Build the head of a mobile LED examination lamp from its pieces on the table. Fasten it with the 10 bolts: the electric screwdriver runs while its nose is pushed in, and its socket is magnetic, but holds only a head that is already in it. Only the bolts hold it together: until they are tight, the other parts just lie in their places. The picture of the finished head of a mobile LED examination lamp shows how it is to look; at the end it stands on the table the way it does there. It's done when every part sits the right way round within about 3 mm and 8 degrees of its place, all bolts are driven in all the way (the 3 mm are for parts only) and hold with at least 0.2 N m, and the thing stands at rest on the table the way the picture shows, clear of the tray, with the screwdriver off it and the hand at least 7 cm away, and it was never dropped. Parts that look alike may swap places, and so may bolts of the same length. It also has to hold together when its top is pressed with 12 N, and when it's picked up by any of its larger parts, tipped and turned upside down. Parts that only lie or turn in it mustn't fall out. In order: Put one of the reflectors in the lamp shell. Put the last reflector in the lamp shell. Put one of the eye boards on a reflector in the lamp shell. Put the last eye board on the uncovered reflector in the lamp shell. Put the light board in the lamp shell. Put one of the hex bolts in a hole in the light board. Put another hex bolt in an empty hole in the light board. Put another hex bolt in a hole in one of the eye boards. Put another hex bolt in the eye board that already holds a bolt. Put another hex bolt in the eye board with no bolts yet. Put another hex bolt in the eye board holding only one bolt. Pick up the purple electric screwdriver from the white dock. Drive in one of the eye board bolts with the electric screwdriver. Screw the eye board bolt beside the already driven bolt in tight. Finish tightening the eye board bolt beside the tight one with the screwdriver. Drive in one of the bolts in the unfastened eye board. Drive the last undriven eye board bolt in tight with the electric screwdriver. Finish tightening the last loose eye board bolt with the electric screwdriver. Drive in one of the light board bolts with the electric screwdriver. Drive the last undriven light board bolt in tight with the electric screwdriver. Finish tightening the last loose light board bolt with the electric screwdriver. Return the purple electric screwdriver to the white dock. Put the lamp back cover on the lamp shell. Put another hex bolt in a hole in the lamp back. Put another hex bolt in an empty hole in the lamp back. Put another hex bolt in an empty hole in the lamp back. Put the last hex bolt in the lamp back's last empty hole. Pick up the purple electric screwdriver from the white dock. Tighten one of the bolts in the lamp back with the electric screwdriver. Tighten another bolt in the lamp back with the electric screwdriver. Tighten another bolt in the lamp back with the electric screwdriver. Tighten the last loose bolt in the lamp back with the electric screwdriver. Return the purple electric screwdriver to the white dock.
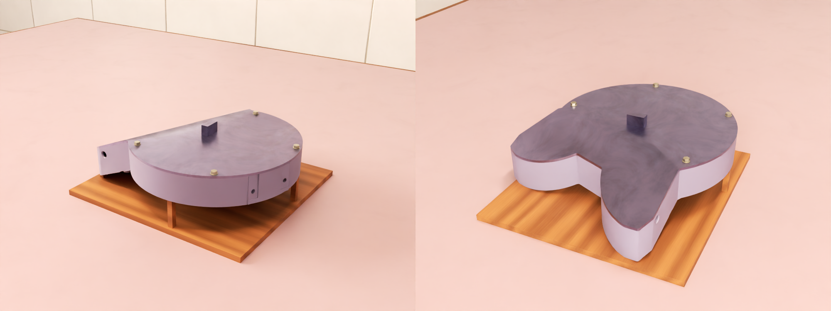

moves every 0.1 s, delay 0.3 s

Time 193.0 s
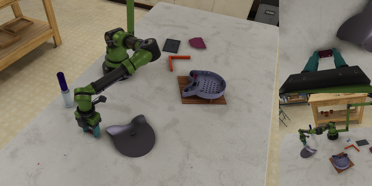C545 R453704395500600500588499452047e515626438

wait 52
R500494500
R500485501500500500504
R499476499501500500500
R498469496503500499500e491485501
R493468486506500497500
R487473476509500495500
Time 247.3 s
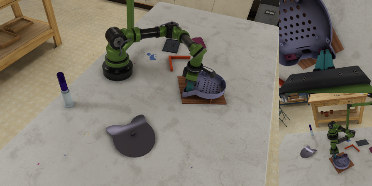C545 R568695454501600502463502407005e549653527

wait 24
R499500500500500500515
R499500500500500500505
hold
hold
hold
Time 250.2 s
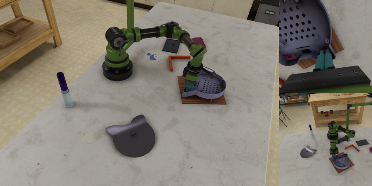C545 R568695454501600502463502407005e549652526

hold
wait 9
R500497500
R500492500
R499486500
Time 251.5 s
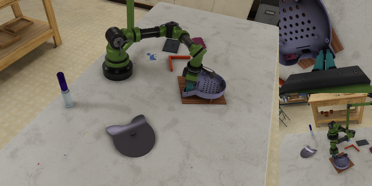C545 R568695454501600502463502407010e549652527

R499482500
R499482501
R499483501
R499488500
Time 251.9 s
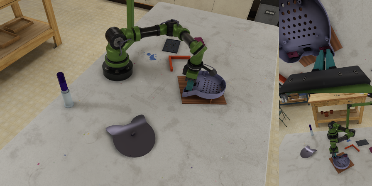C545 R567691454501600502463502407010e549649526

hold
hold
hold
hold
